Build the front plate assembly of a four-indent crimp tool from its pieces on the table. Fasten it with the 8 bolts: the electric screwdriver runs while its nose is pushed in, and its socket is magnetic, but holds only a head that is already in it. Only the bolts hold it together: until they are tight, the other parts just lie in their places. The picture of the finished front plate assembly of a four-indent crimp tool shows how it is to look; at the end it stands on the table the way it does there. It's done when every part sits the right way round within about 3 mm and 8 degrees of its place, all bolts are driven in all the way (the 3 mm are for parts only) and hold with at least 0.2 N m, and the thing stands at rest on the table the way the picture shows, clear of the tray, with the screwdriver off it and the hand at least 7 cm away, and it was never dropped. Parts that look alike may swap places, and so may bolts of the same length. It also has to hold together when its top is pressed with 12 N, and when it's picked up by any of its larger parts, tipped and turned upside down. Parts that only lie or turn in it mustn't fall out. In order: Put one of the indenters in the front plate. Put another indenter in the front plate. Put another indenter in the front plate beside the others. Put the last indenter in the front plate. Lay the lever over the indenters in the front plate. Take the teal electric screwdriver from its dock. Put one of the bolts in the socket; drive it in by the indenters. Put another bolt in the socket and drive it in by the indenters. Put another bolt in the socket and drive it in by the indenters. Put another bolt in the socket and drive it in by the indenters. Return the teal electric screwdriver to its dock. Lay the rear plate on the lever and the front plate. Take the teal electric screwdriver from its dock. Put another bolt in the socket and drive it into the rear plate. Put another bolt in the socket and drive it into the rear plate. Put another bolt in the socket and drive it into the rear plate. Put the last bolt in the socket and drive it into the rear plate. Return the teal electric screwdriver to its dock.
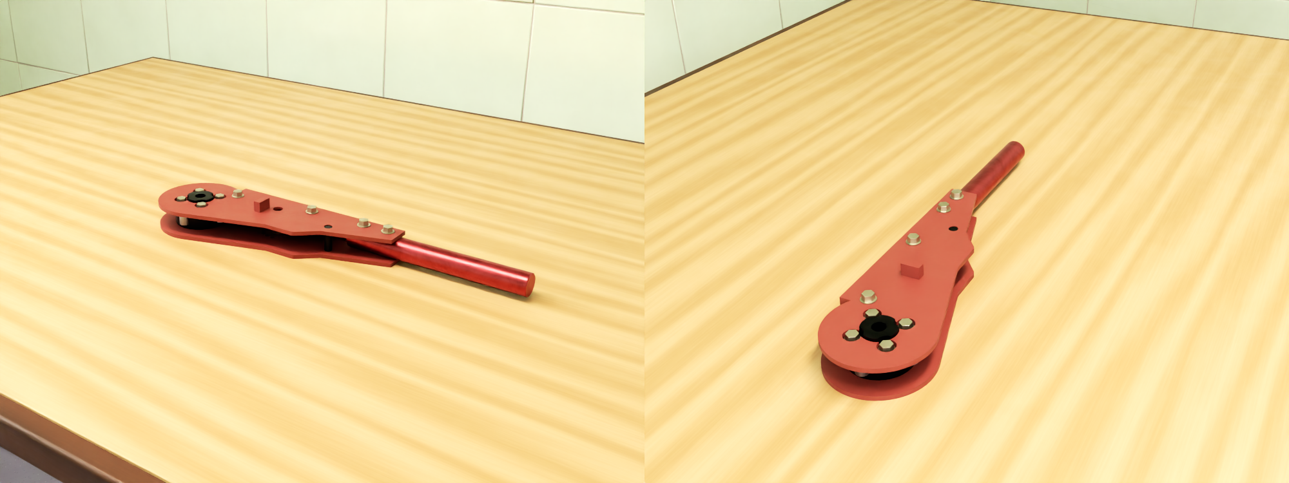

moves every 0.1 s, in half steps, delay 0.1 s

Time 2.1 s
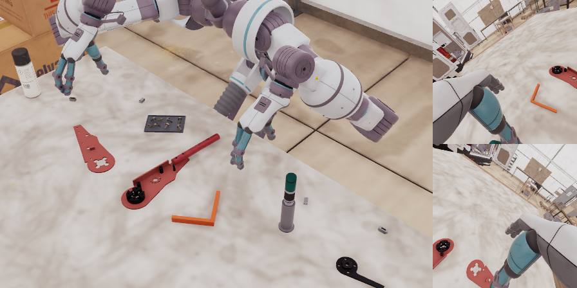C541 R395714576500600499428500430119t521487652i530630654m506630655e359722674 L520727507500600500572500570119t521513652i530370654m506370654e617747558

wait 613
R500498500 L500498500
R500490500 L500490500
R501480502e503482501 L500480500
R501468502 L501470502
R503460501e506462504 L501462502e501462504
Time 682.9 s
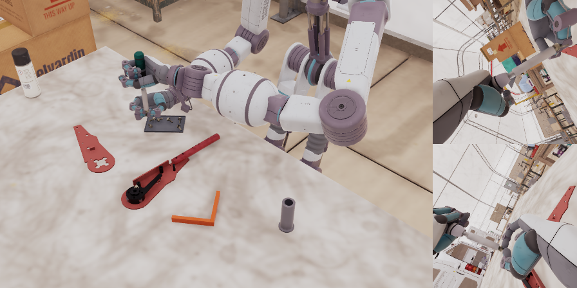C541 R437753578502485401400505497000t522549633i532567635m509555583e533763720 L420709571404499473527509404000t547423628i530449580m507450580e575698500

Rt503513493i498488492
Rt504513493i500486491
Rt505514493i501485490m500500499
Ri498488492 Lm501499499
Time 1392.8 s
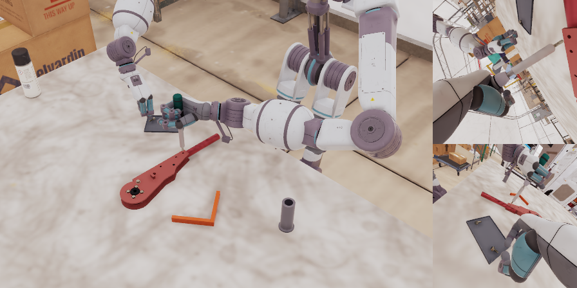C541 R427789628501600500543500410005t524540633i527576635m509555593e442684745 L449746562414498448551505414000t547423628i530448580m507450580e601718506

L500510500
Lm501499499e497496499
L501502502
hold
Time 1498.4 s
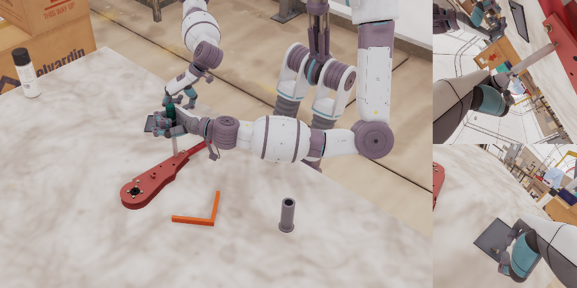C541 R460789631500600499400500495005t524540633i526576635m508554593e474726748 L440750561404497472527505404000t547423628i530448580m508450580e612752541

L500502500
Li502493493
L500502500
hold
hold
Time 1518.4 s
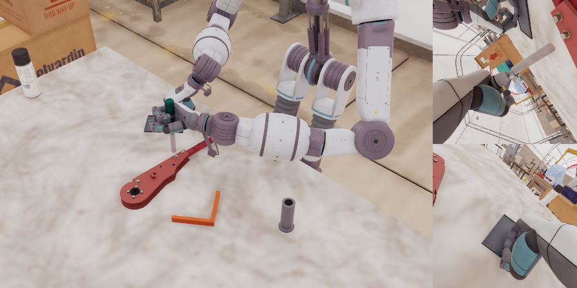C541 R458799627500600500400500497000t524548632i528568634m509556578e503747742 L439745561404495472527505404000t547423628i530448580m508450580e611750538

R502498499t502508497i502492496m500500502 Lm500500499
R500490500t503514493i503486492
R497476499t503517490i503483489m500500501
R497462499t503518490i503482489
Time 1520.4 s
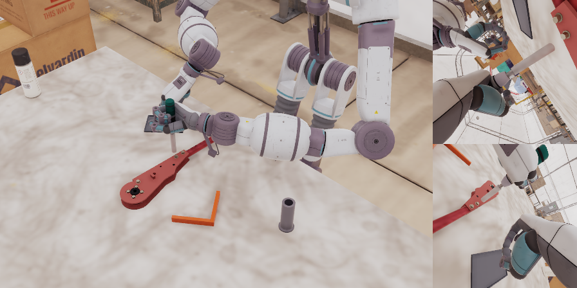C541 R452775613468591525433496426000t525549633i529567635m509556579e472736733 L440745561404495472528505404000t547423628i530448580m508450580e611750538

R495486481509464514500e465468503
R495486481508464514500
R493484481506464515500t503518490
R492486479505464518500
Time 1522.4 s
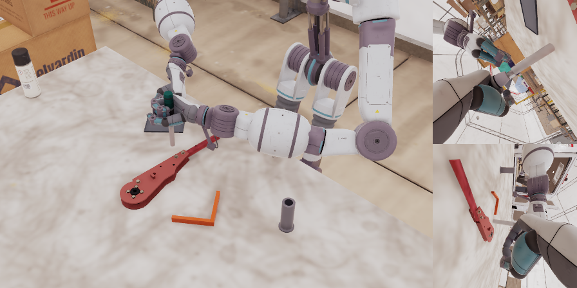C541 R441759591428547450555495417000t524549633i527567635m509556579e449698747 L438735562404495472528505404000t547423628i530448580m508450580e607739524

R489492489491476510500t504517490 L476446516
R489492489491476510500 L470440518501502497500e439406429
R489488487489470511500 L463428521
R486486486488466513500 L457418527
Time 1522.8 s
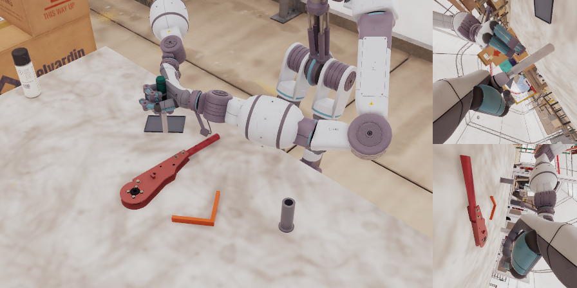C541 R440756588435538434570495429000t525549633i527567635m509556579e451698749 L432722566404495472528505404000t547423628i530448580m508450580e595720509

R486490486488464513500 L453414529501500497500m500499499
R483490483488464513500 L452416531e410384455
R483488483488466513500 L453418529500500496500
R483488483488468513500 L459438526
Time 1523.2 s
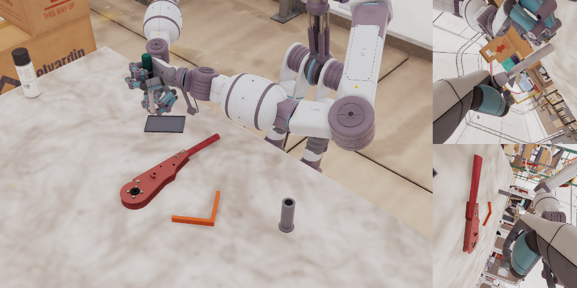C541 R437754584451526417586497449000t525549633i527567635m509556579e458708750 L423706572404496472528505404000t547423628i530448580m508450580e577699500

R488490485490474512500 L471474520
R492494490494482507500 L483512513m499499499
R498494494497490503500 L496526506
L501520502
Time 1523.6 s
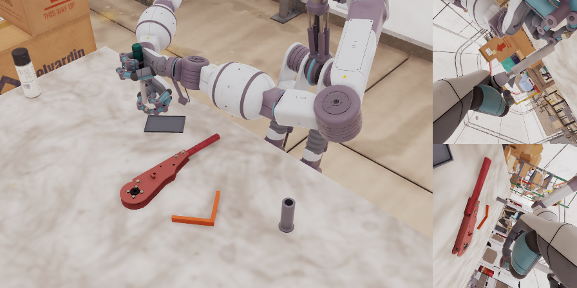C541 R436752582462519409592500461000t525549633i528567635m509556579e459713747 L418705575404497472528505404000t547423628i530448580m507450580e572697501

L502510499
R500500500 Lm501499500
L500500500
hold
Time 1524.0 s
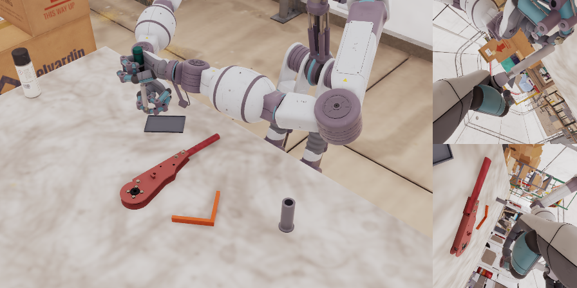C541 R436751582462519409592500462000t525549633i528567635m509556579e459713746 L419706574404497472528505404000t547423628i530448580m508450581e572699502

Lm500500499
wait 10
Lm500500498
hold
hold
hold
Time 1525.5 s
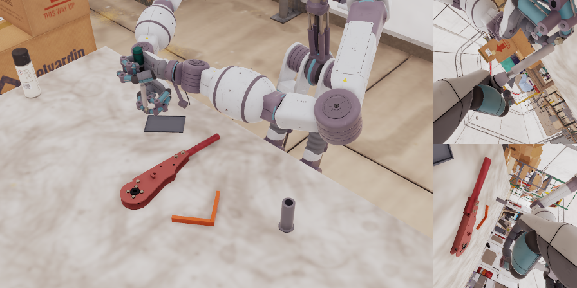C541 R436751582462519409592500462000t525549633i528567635m509556579e459713746 L418706574404497472528505404000t547423628i530448580m508450580e572699502

hold
hold
Lm500499499
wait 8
Lm500499500
hold
hold
hold
Lm500500499
hold
hold
hold
hold
hold
hold
hold
Lm500500498
hold
hold
hold
hold
Lm500499499
hold
Ri504482487
hold
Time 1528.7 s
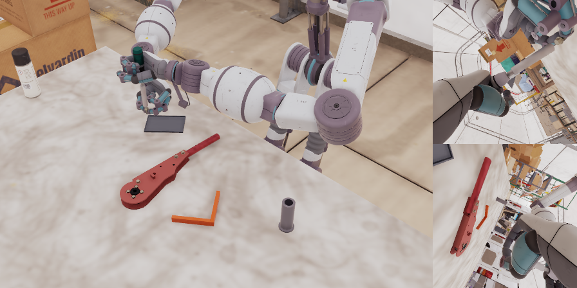C541 R436751582462519409592500462000t525549633i528567635m509556579e459713746 L418706574404497472528505404000t547423628i530448580m508450580e572699502

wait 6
Lm500499500
hold
hold
hold
Lm500500499
hold
hold
Li501493494
Rt504517490
hold
hold
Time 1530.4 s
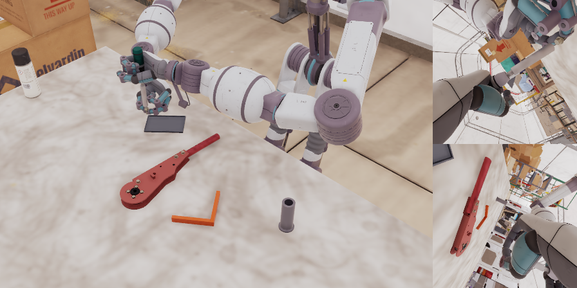C541 R436751582462519409592500462000t525549633i528567635m509556579e459713746 L418706574404497472528505404000t547423628i530448580m508450580e572699502

hold
Lm500500498
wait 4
Li501493493
Lm500499499
hold
L501500502
L501502502
L501504502
L501506502
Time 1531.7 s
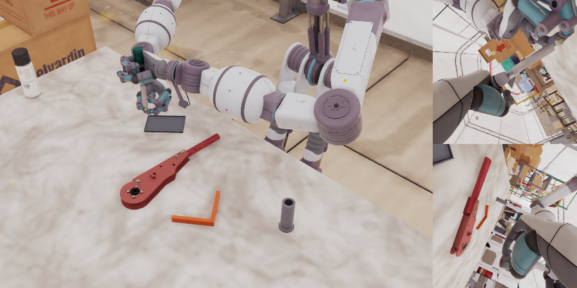C541 R436751582462519409592500462000t525549633i528567635m509556579e459713746 L419707575404497472528505404000t547423628i530448580m508450580e572699502

L501506502
hold
L500504500
L500504500
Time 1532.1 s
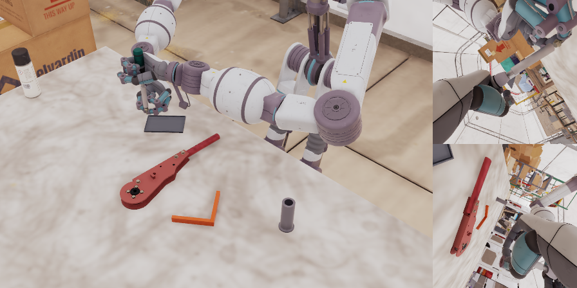C541 R436751582462519409592500462000t525549633i528567635m509556579e459713746 L419708575404496472528505404000t547423628i530448580m508450580e573700503

L500506500
hold
L501504502m499499500
hold
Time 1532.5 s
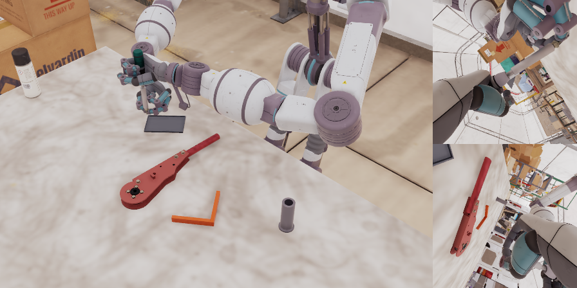C541 R436751582462519409592500462000t525549633i528567635m509556579e459713746 L418709575404497472528505404000t547423628i530448580m508450580e573701503

L500502500
Lm500499499
hold
hold
Lm501500499
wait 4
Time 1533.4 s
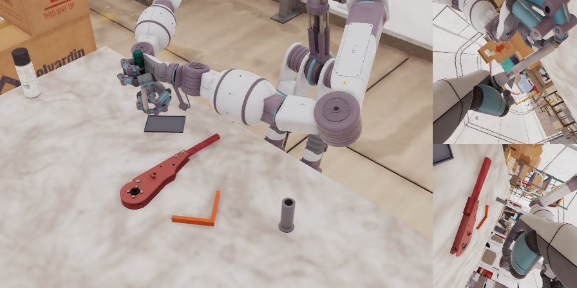C541 R436752582462519409592500462000t525549633i528567635m509556579e459713746 L418709575404497472528505404000t547423628i530448580m508450580e573702503

hold
hold
Lm500500498
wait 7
Lm499499499
hold
hold
hold
hold
Lm501499499
hold
hold
hold
hold
L501502502500500500500
L501504502
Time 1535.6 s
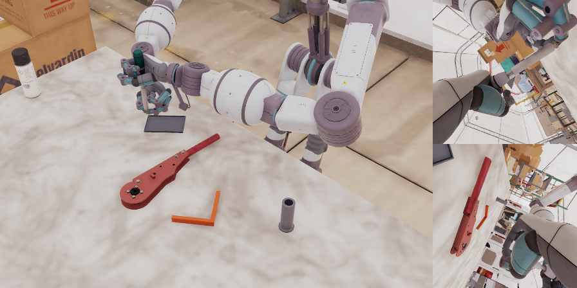C541 R436752582462519409592500462000t525549633i528567635m509556579e459713746 L418709575404497472528505404000t547423628i530448580m508450580e573702503

L503506501
L502504499501500502500
hold
L500506500
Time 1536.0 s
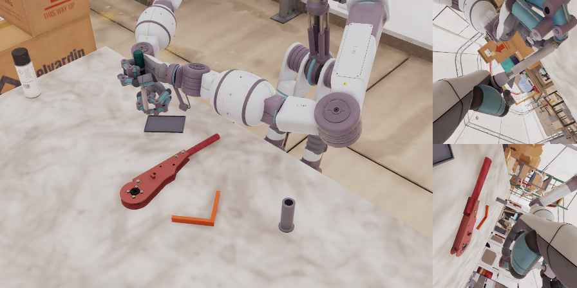C541 R436752582462519409592500462000t526549633i528567635m509556579e459713746 L419710575404497472528506404000t547423628i530448580m508450580e573703504

hold
Lm499500499
hold
L502504499
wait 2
L500504500
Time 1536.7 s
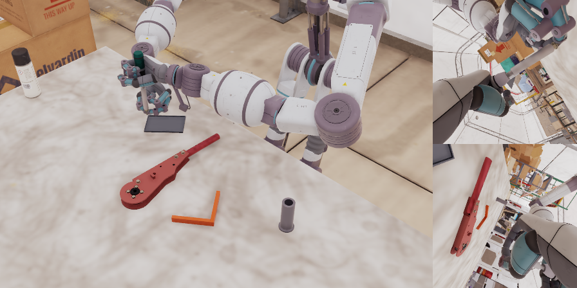C541 R436752582462519409592500462000t527549633i528567635m509556579e459713746 L418710575404497472528506404000t547423628i530448580m507450580e573703504

Lm501500500
L502506499
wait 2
Lm500499499
L500506500
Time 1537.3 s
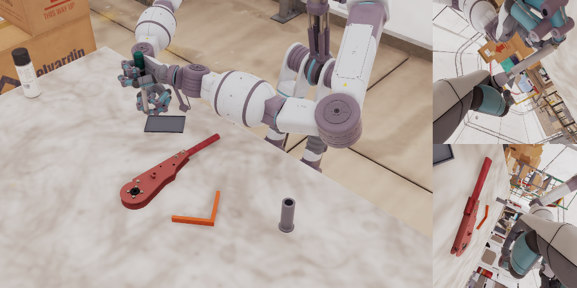C541 R436752582462519409592500462000t527549633i528567635m509556579e459713746 L419710575404497472528506404000t547423628i530448580m508450581e574703504

hold
Rt501517490
hold
hold
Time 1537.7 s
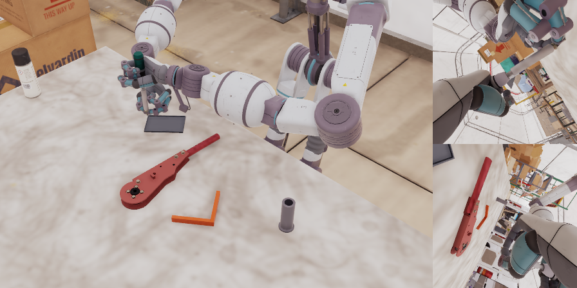C541 R436752582462519409592500462000t528549633i528567635m509556579e459713746 L419711575404497472528506404000t547423628i530448580m508450580e574704504

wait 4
Lm500500498
Ri504482487
Rt499517490
hold
hold
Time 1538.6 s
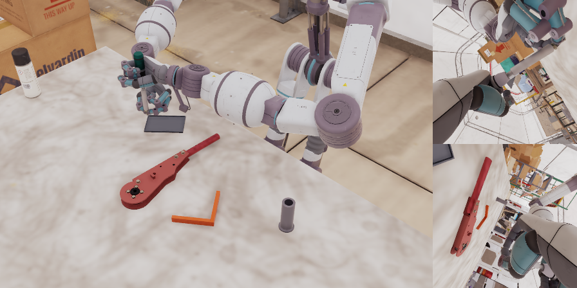C541 R436752582462519409592500462000t528549633i528567635m509556579e459713746 L419711575404497472528506404000t547423628i530448580m508450580e574704504

hold
Lm499499499
hold
hold
hold
hold
Lm501500499
Rt498517490
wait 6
Lm500499500
hold
hold
hold
Rt498517490
Ri504482486 Lm500500499
hold
hold
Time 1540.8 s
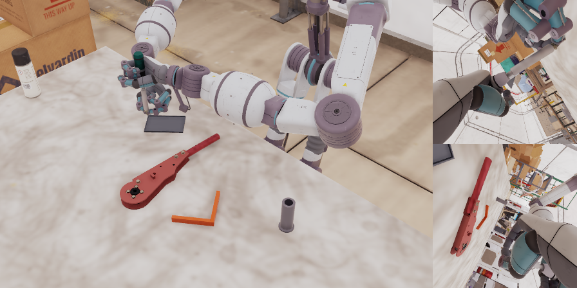C541 R436752582462519409592500462000t527549633i528567635m509556579e459714746 L419711575404497472528506404000t547423628i530448580m508450580e574704504

L500498500
L500492500
L500488500500500500500e496486495
Rt498517490 L500488500
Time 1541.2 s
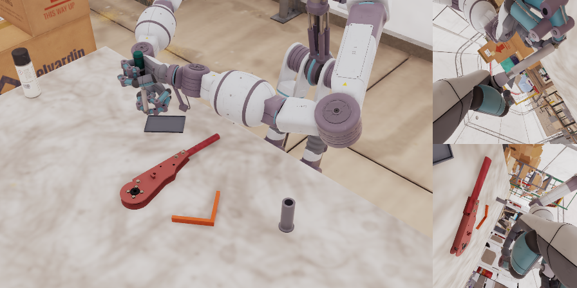C541 R436751582462519409592500462000t527549633i528567635m509556579e459713746 L419710575404497472528506404000t547423628i530448580m508450580e573703503

L500484500m499500498
L501490502
Ri504481486 L501492502
Lm500499499
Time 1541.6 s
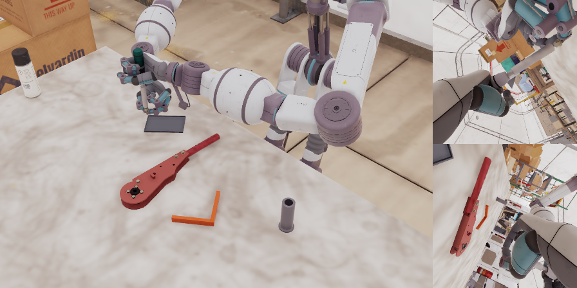C541 R436751582462519409592500462000t525549633i528568635m509556579e459713746 L419708575404497472528506404000t547423628i530448580m507450580e573701503

hold
hold
hold
hold
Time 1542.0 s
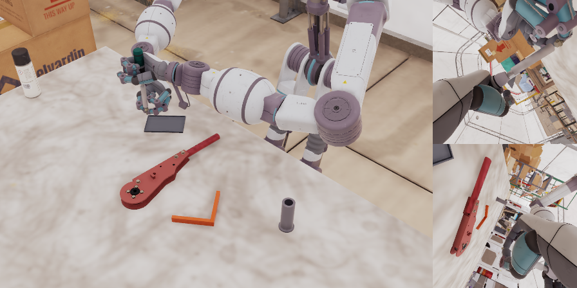C541 R436751582462519409592500462000t525549633i527568635m509556579e459713746 L419708575404496472528506404000t547423628i530448580m507450580e573701503

Lm501499499
hold
hold
hold
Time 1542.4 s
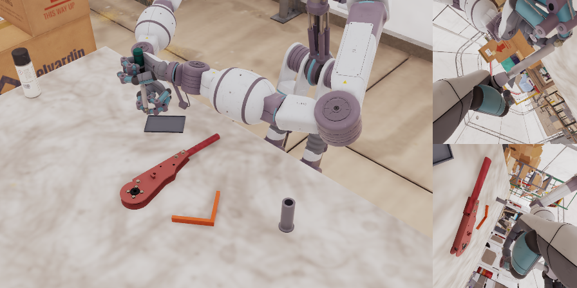C541 R436751582462519409592500462000t525549633i527567635m509556579e459713746 L419708575404496472528506404000t547423628i530448580m508450580e573701503

hold
hold
hold
hold
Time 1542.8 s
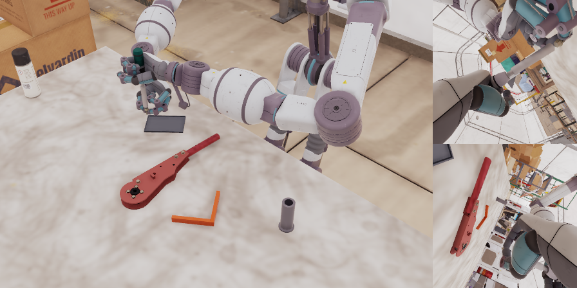C541 R436751582462519409592500462000t524549633i527567635m509556579e459713746 L419708575404496472528506404000t547423628i530448580m508450580e573701503

hold
Lm499500499
hold
hold
hold
hold
hold
hold
hold
Lm501499499
hold
hold
hold
hold
Rt502517491
hold
hold
hold
Lm499500499
hold
hold
hold
hold
hold
hold
hold
Lm501499499
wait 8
Lm499500499
hold
hold
hold
hold
Lm500499499
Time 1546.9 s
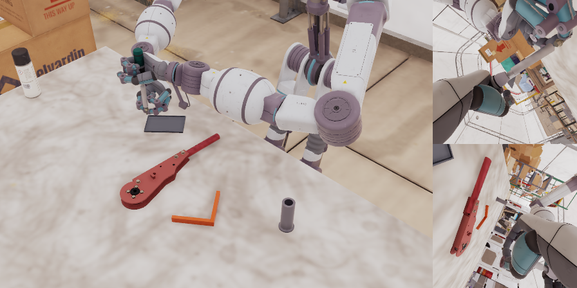C541 R436751582462519409592500462000t524549633i527567635m509556579e459713746 L419708575404496472528506404000t547423628i530448580m508450580e573701503

hold
hold
hold
hold
Lm501499499
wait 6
Lm500500498
hold
hold
Lm499500499
hold
hold
Lm500499499
hold
hold
hold
Rt503517491
hold
hold
hold
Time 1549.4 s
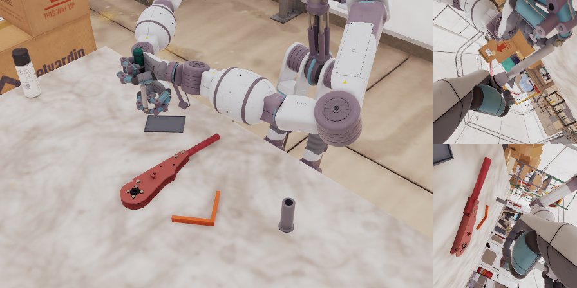C541 R436751582462519409592500462000t524549633i527567635m509556579e459713746 L419708575404496472528506404000t547423628i530448580m508450581e573701503

hold
hold
hold
Lm501499500
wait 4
Lm500500499
hold
hold
hold
Lm499500499
hold
hold
Lm500499498
hold
hold
L502500499
L503500497
L503502497
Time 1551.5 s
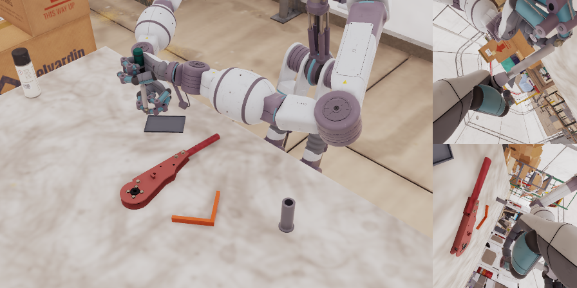C541 R436751582462519409592500462000t524549633i527567635m509556579e459713746 L419708575404496472528506404000t547423628i530448580m507450580e573701503

L501504497
L500504500
L501504502m500500499
L501502502
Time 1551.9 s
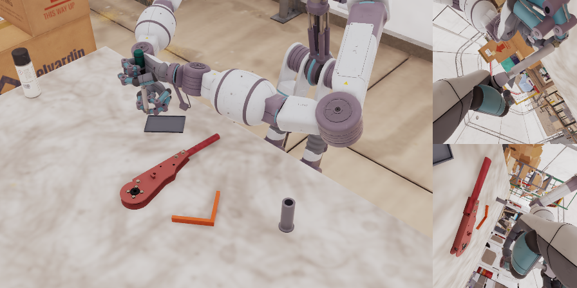C541 R436752582462519409592500462000t524549633i527567635m509556579e459713746 L419709574404496472528506404000t547423628i530448580m507450580e574702503

L500504500
L500502500
L500504500
Lm501499499
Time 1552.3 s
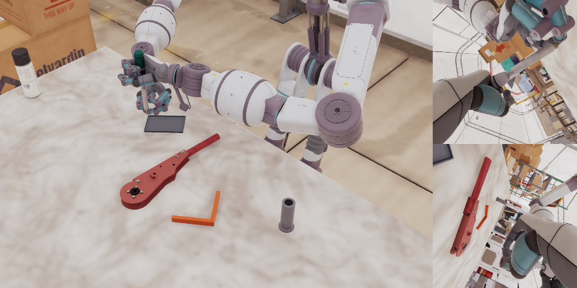C541 R436752582462519409592500462000t524549633i527567635m509556579e459713746 L419709575404496472528506404000t547423628i530448580m507450580e574703503

L500502500
hold
hold
hold
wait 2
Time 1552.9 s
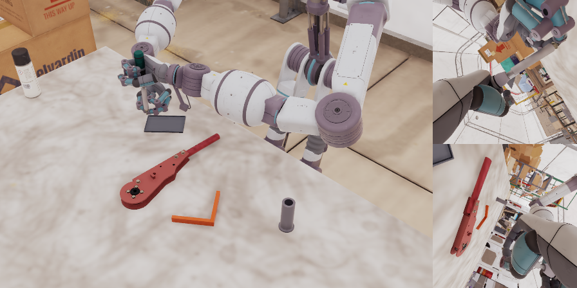C541 R436752582462519409592500462000t524549633i527567635m509556579e459713746 L419710575404497472528506404000t547423628i530448580m508450580e574703503

Lm499499499
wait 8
Lm501500500
hold
hold
hold
hold
hold
Lm500499499
hold
hold
Lm499500499
Rt503517490
hold
hold
hold
hold
hold
L500502500m501499499
L500504500
hold
L500504500
L502506499e504512505
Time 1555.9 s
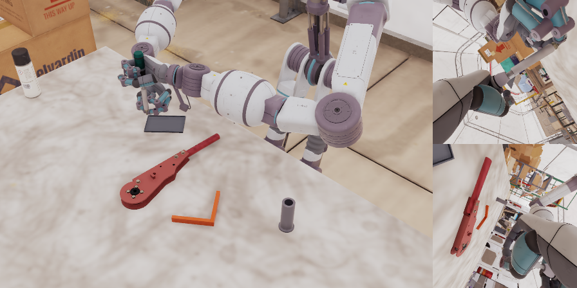C541 R436752582462519409592500462000t525549633i528567635m509556579e459713746 L419710575404497472528506404000t547423628i530448580m508450580e574703503

L503506501499500503500e504512505
hold
L500504500
hold
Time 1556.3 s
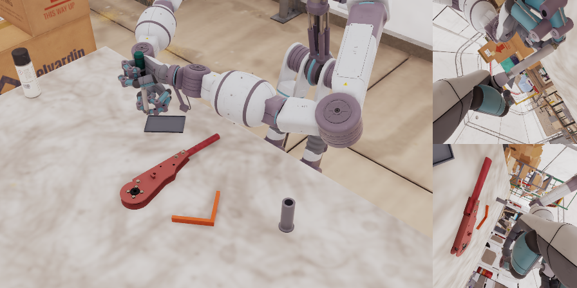C541 R436752582462519409592500462000t525549633i528567635m509556579e459713746 L419710574404497472528506404000t547423628i530448580m508450580e574703503

L501506502
Lm499500499
hold
hold
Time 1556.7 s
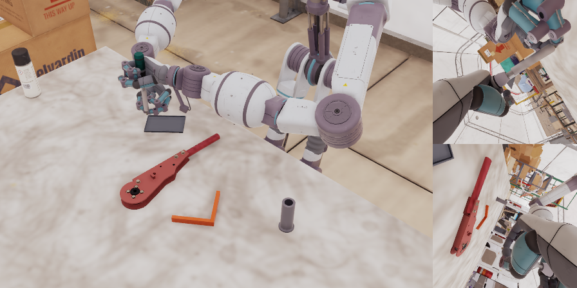C541 R436752582462519409592500461000t525549633i527567635m509556579e459713746 L419711575404497472528506404000t547423628i530448580m507450580e574704504

L500502500
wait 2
L500502500
Lm501500499
hold
L500502500
L502504499
Lm500499499
hold
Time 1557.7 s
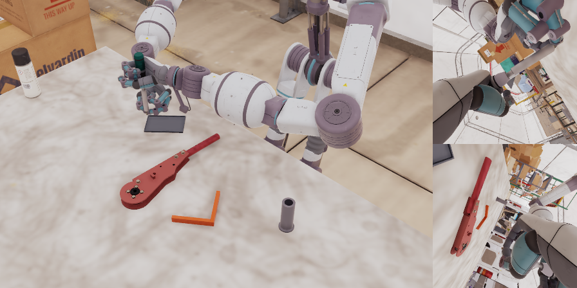C541 R436752582462519409592500462000t525549633i528567635m509556579e459713746 L419712575404497472528506404000t547423628i530448580m508450580e574704504

L500502500
hold
hold
hold
hold
hold
hold
hold
hold
hold
Lm499500499
hold
Li501493492
hold
hold
hold
Li501493493m501499499
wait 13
Li502493493
hold
hold
hold
Li501493493m499500500
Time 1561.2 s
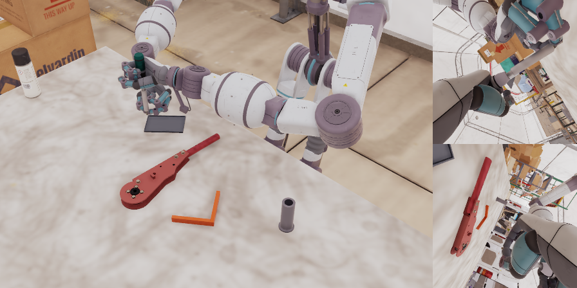C541 R436752582462519409592500462000t525549633i528567635m509556579e459713746 L419712575404497472528506404000t547423628i530448580m507450580e574704504

hold
hold
Lm500499499
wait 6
Lm501499499
Li500493494
hold
hold
hold
hold
Rt501517491 Lm500500499
hold
Li502493493
hold
hold
hold
hold
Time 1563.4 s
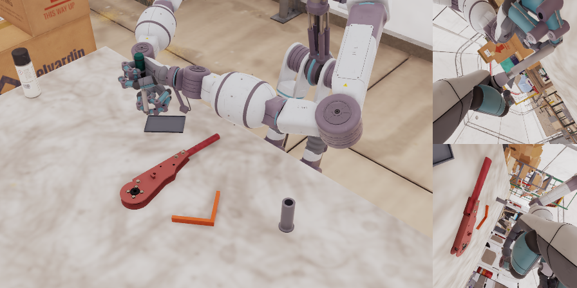C541 R436752582462519409592500462000t525549633i527567635m509556579e459713746 L419712575404497472528506404000t547423628i530448580m507450580e574704504

Lm499500499
hold
hold
hold
Li501493493
hold
Lm501499499
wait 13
Rt501514493i504485489 Lm499500499
Rt500505497i501494496
Rt500499500i500501500 L502500499
hold
Rt499499500i500501500 Li500493493
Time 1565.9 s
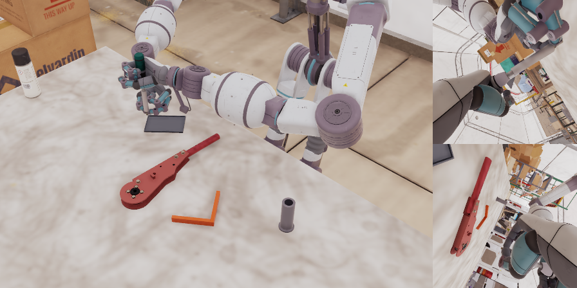C541 R436752582462519409592500462000t527548633i527569636m509556579e459713746 L419711574404497472528506404000t547423628i530448580m507450580e574704504

Rt499498500i500501500 L501500502
Rt499497500i500502500 Lm501499499
Rt499493500i499507499m500499503 Li501493493
Rt498490500i498509499m500500507 L500498500
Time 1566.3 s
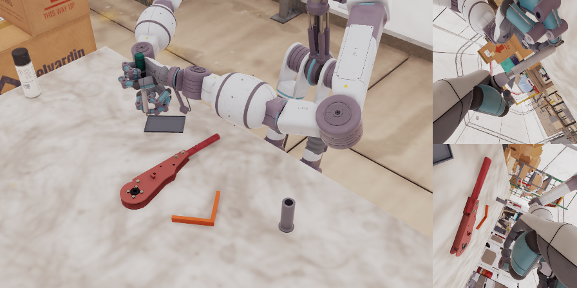C541 R436751582462519409592500462000t526544634i527572635m509555580e459713746 L419712575404496472527505404000t547423628i529448580m508450580e574705504

Rt498491500i499509500m500500507
Rt499497499i499504500m500500508
Rt500502500i500499501m500500506
Rm500499505 Li502493493
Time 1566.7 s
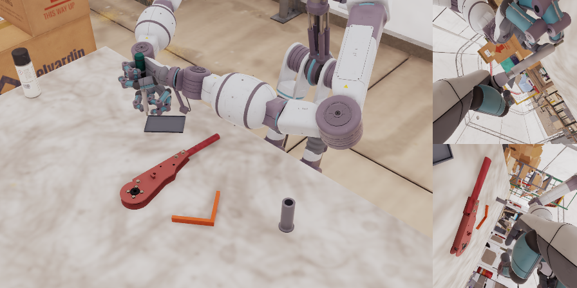C541 R436751582462519409592500462009t524538633i526579635m509555589e459713746 L419711575404496472528506404000t547423628i529448580m508450580e575706505

Ri500498500m500500503
Lm500500499
hold
hold
hold
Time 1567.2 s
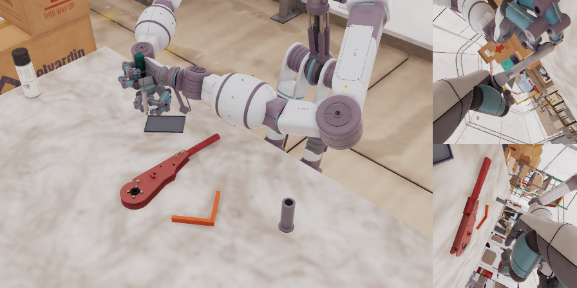C541 R436751582462519409592500462006t524540633i526577635m509555592e459713746 L419711575404496472528506404000t547423628i530448580m508450580e575706505

hold
hold
Li500493493
hold
Lm499499499
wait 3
